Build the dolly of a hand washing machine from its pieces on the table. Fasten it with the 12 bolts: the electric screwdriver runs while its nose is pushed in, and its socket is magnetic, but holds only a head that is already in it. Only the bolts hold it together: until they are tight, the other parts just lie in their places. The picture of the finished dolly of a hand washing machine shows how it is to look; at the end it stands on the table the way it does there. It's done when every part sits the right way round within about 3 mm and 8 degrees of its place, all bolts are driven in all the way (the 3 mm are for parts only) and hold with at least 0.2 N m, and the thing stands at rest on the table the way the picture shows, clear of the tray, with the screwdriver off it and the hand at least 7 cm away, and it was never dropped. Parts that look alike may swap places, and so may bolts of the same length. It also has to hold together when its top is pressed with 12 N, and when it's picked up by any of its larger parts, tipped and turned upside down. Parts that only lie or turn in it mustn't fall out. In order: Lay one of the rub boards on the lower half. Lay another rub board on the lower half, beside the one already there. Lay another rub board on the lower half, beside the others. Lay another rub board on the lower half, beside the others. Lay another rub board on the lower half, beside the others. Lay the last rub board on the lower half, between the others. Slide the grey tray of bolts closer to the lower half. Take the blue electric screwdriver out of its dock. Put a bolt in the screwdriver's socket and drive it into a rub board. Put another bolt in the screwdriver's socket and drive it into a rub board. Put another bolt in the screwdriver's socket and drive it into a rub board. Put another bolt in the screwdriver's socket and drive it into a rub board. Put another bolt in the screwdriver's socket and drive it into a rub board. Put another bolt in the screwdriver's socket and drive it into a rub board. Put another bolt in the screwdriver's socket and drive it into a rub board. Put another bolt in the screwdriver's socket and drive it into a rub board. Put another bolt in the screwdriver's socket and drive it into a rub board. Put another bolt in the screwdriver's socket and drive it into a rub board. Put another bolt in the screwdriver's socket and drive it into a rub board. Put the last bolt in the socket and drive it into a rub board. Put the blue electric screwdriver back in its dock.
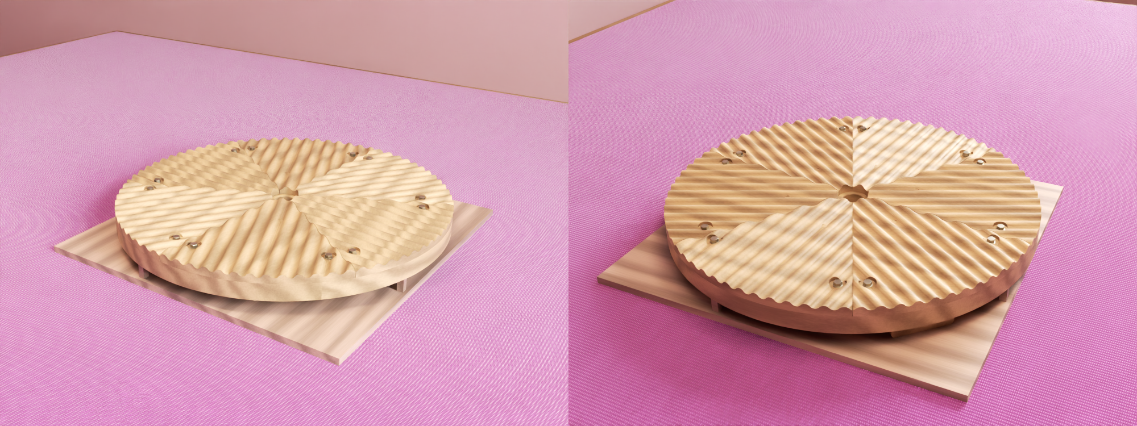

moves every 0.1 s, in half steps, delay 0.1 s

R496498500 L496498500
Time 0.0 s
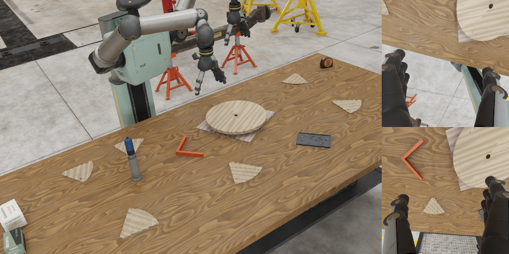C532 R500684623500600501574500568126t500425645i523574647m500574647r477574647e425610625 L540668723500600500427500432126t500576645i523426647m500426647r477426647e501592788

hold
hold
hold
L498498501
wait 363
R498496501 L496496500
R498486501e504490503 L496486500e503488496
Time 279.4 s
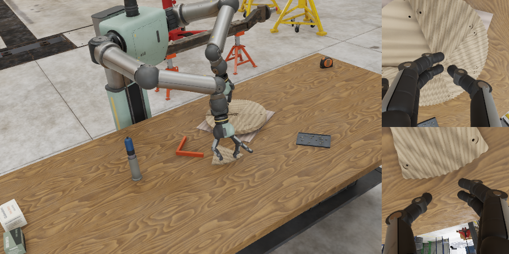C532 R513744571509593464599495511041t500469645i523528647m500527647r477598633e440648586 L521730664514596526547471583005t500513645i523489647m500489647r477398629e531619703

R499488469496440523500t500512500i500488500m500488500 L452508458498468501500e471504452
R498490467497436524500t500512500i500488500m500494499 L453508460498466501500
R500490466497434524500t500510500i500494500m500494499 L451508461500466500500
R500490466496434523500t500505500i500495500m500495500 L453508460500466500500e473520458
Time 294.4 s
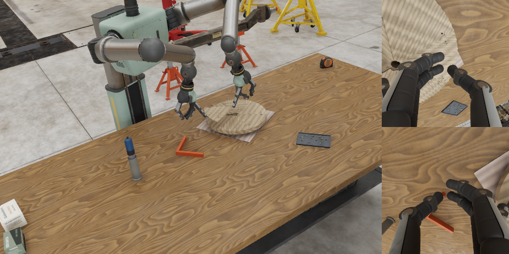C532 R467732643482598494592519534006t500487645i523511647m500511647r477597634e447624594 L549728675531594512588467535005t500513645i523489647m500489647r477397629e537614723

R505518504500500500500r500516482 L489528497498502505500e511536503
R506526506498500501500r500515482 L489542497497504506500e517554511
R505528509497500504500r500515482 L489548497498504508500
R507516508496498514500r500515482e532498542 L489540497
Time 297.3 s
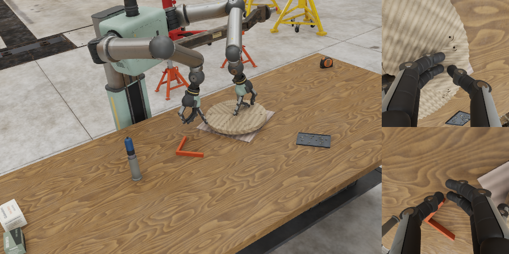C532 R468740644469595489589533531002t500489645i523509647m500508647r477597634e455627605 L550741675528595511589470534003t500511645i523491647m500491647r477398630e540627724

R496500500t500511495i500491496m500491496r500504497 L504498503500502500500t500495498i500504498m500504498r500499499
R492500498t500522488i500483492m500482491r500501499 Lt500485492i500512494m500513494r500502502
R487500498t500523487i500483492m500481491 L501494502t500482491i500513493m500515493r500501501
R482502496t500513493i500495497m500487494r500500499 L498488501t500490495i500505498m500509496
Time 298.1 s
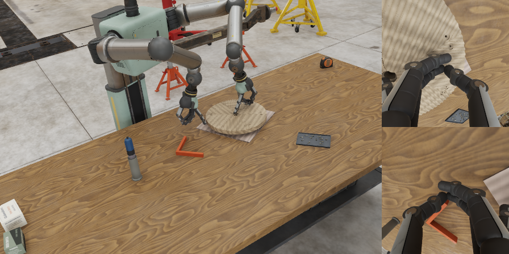C532 R465741644470595490589532532000t500494644i523501643m500509646r477601630e454628603 L551738675528596510590470533000t500507644i523497645m500492647r477399631e540625726

R497498499 Lt500503501r500497497
Rt500498500i500502501
hold
hold
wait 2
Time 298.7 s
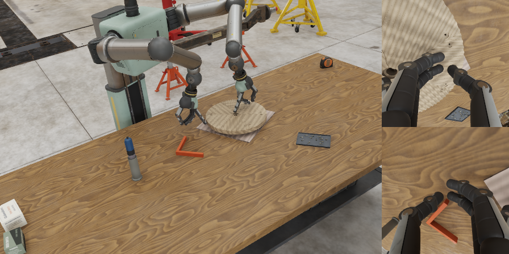C532 R465741644469595489589532532006t500487645i523511647m500511646r477603629e454628602 L551736675528596510590470533006t500513645i523489646m500489647r477399631e540625726

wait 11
R500498500
R505498502
R508500502
R504500503
R501498502
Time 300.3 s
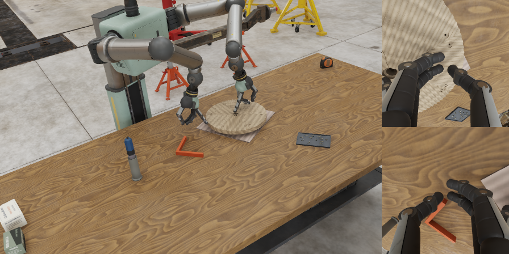C532 R466741644469595489589532532006t500487645i523511647m500511646r477603629e455628603 L551736675528596510590470533006t500513645i523489646m500489647r477399631e540625726

R501498502
R501498502
R501500502r500501499
R501500502
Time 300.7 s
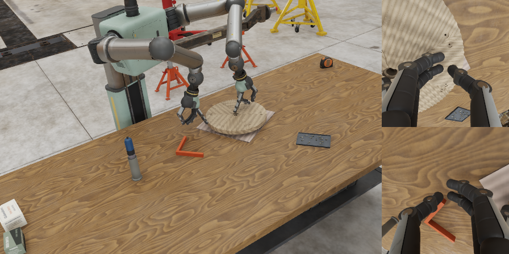C532 R467741644469595489589532532006t500487645i523511647m500511646r477602630e455628604 L551736675528596510590470533006t500513645i523489646m500489647r477399631e540625726

hold
R495498498r500502498
R486498496r500502498e498494496
R481498494
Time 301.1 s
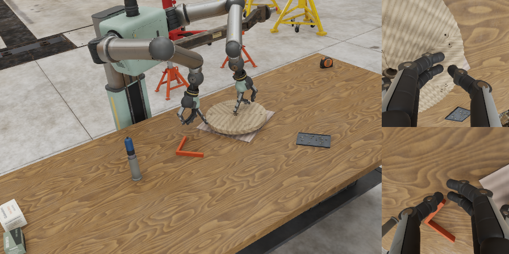C532 R466741644470595490589532532006t500487645i523511647m500511646r477602630e455628604 L551736675528596510590471533006t500513645i523489646m500489647r477399631e540625726

R480500493
R485500494
R492498498
hold
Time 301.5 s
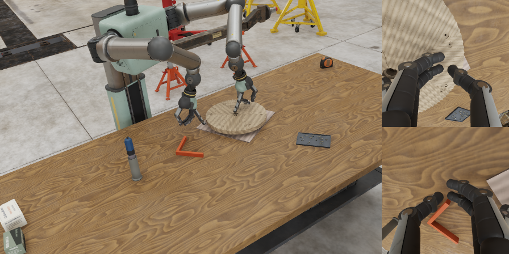C532 R463741643470595490589532532006t500487645i523511647m500511646r477601631e454627602 L551736675528596510590470533006t500513645i523489646m500489647r477399631e540624725

hold
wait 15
R497494499 L498494501
R497480499 L498484501
R495466498 L497474499
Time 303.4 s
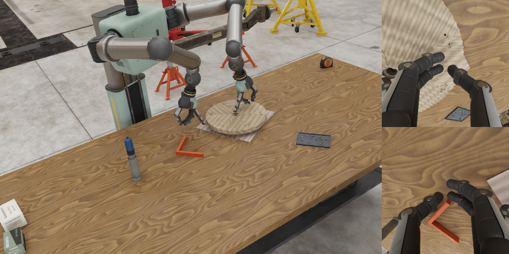C532 R463740643469595489589532532006t500487645i523511647m500511646r477601631e454627602 L551736675528596510590470533006t500513645i523489646m500489647r477399631e540624726

R495458498 L496464500
R495452498 L496456500
R496440500e484454500 L497450499
R496438500e484438509 L498454501
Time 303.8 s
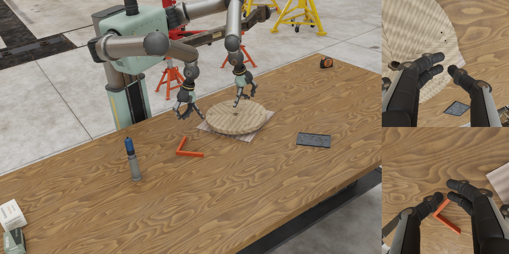C532 R463730643470595489589532532006t500487645i523511647m500511646r477601631e451621600 L551728675528596510590470533006t500513645i523489646m500489647r477399631e540620728

R498450501e489442513 L498464501
R499468503 L500478500
R498488501 L497492499
R499496498
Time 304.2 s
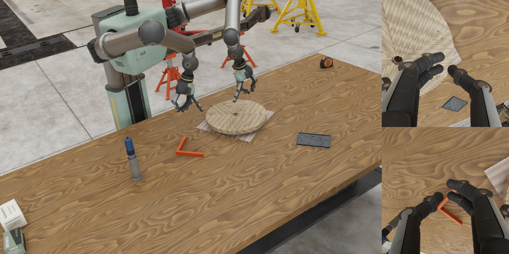C532 R463721643470595489589532532006t500487645i523511647m500511646r477601631e449610602 L551722675528596510590470533006t500513645i523489646m500489647r477399631e539616730

hold
hold
hold
hold
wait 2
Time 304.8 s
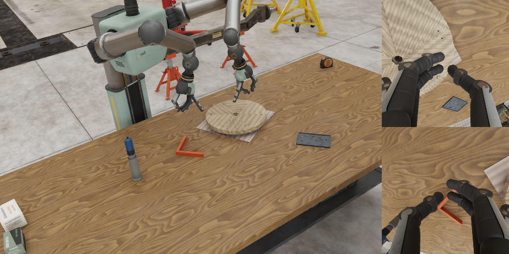C532 R463721643470595489589532532006t500487645i523511647m500511646r477601631e448610602 L551722675528596510590470533006t500513645i523489646m500489647r477399631e539616730

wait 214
L501498497t500502500i500498500m500498500
R500500500500496500500 L509502488495498498500t500505500i500494500m500495500
R503502501500492500500 L518506474486494496500t500509500i500491500m500491500
R506504499499490498500 L532508458479492495500t500511500i500489500m500489500
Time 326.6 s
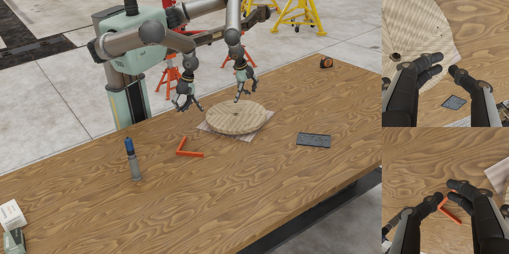C532 R463721643470595489588532534006t500487645i523511647m500511646r477601631e449610602 L552722673528596508589471535011t500515645i523486646m500486647r477399631e539616730

R511506499501486497500 L544512444472490495500t500512500i500488500m500488500e506520506
R513508500502482499500 L557514433465486494500t500512500i500488500m500488500
R515510499502478499500 L561518428461486496500t500512500i500488500m500488500
R519510497501474497500 L561518428461488496500t500511500i500490500m500490500
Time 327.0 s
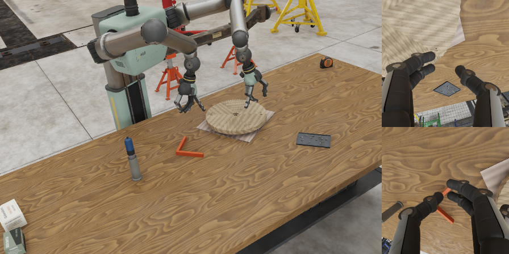C532 R466723643472595486584531544006t500487645i523511647m500511646r477601631e450610605 L563725660532594490584477549038t500528645i523473647m500473647r477399631e541621731

R523512496499472498500 L563518427460486497500i500493500e506540503
R523512496500472500500e515498528 L563518427461486499500
R521512497500472500500 L562518425462488501500
R519510497499474498500 L562518421460490501500m500499500
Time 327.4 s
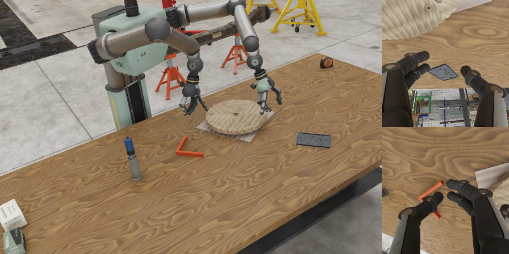C532 R472726642476595481573531561006t500487645i523511647m500511646r477601631e453610609 L578730643535588467578492562054t500536645i523465647m500465647r477399631e542629732

R514510497499478498500 L559520424461490503500
R512506498500482500500 L556516431462490502500
R510504497500486500500 L546514438467492502500
R506504499500490500500 L534510454474496503500
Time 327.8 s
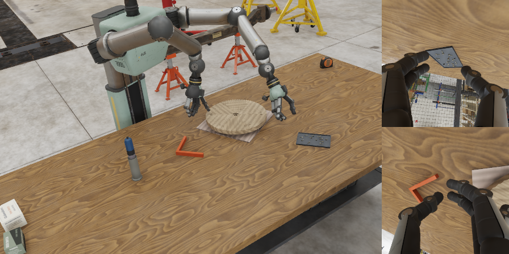C532 R476728641479595477562531572006t500487645i523511647m500511646r477601631e456610613 L591734627536577448573511567055t500537645i523464647m500464647r477399631e542641729

R504502498 L519504472483498502500
R500500500500498500500 L507500487
hold
L497496499
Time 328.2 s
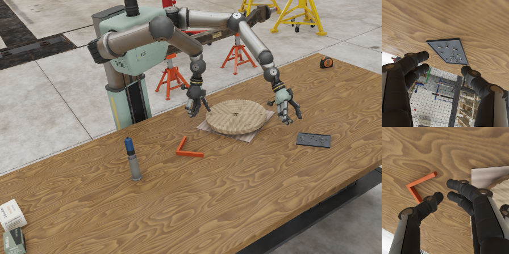C532 R477729641480595476560531574006t500487645i523511647m500511646r477601631e456611615 L595736622536572441572519567055t500537645i523464647m500464647r477399631e541648726

hold
hold
B501504497
B504513491
B507523483
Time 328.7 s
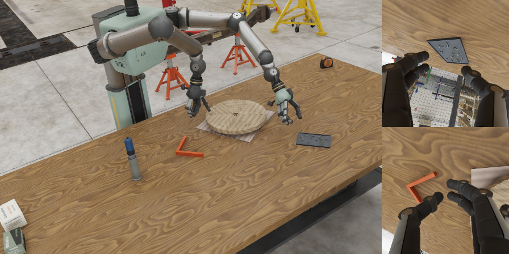C532 R477728641480595477560531574006t500487645i523511647m500511646r477601631e457611615 L595735621536572440572519566055t500537645i523464647m500464647r477399631e542648726

B510532477
B512541471
B515549466
B517554462
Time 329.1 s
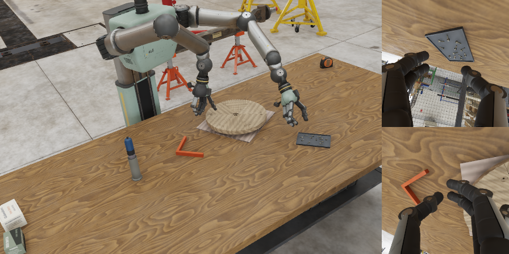C532 R485729644478595478566531569006t500487645i523511647m500511646r477601631e462611619 L601735615531572438577519561055t500537645i523464647m500464647r477399631e554648725

B519558458
B520561455
B521563454
B521563454
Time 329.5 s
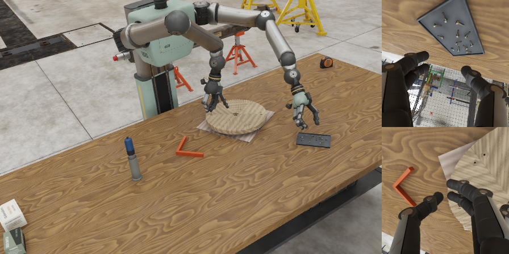C532 R499729649475595481574531560006t500487645i523511647m500511646r477601631e472611627 L611735605523572434584519550055t500537645i523464647m500464647r477399631e577648720

B520561456
B519559458
B516552463
B514546466
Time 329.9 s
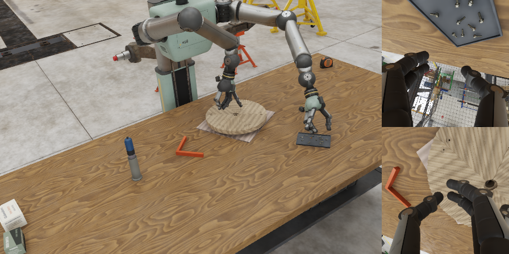C532 R515729652473595484581531549006t500487645i523511647m500511646r477601631e485611634 L620736594514572432590519539055t500537645i523464647m500464647r477399631e601648712

L494496501 B512540471
B510532477
B507522484
B504512492
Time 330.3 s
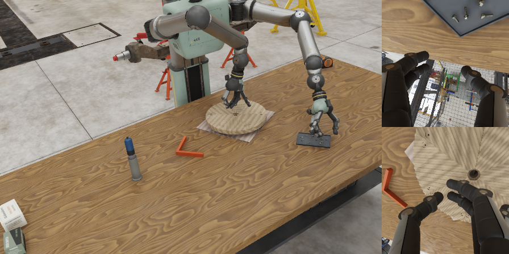C532 R524729653472595487585531543006t500487645i523511647m500511646r477601631e493611637 L623736586508572431593519531055t500537645i523464647m500464647r477399631e616648704

hold
hold
hold
hold
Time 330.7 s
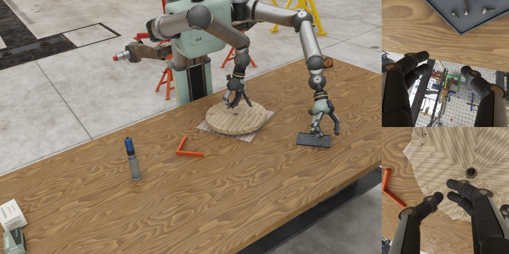C532 R524728653472595487585531542006t500487645i523511647m500511646r477601631e495611637 L623735585508572431593519530055t500537645i523464647m500464647r477399631e619648703

hold
hold
hold
hold
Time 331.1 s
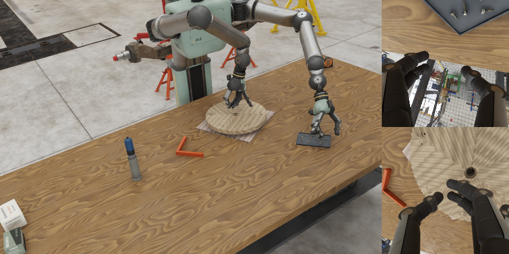C532 R525729653472595487585531542006t500487645i523511647m500511646r477601631e495611638 L624736586508572431593519530055t500537645i523464647m500464647r477399631e619648703

hold
hold
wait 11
L496506500
L495518498
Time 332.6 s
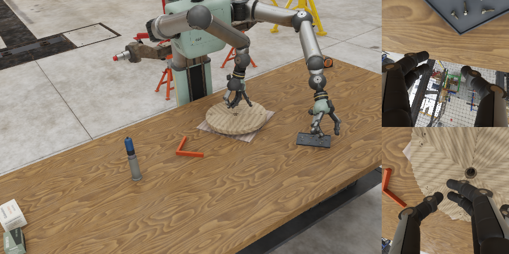C532 R525729653472595487585531542006t500487645i523511647m500511646r477601631e495611637 L624736585508572431593519530055t500537645i523464647m500464647r477399631e619648703

L492536498
L491548496
L489546497
L492532498
